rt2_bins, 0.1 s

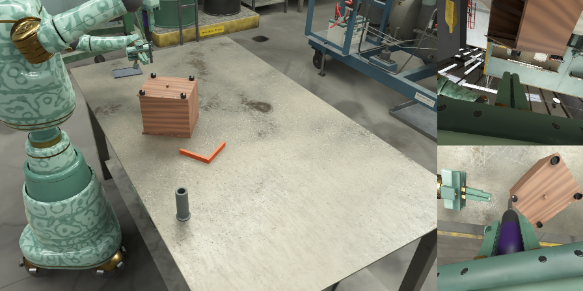R 480 -27 1154, -1 -1 -100, 37 -93 0, 30. L 473 45 980, -8 -100 -4, 100 -8 0, 3. Base. Camera 7 -1523 1711, 37 71 -59, 88 -47 -1

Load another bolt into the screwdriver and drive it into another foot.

0 128 139 130 128 128 133 255 128 128 128 128 128 128 242 128 128 128
